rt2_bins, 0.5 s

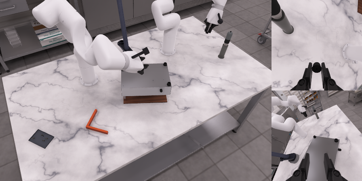R 414 -122 339, -21 81 -54, 92 -3 -40, 36. L 157 618 164, 15 -38 -91, -34 -88 32, 22. Camera 1110 -552 1049, -58 33 -75, 49 87 0

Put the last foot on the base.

0 135 212 129 165 165 139 152 148 57 172 87 112 133 254
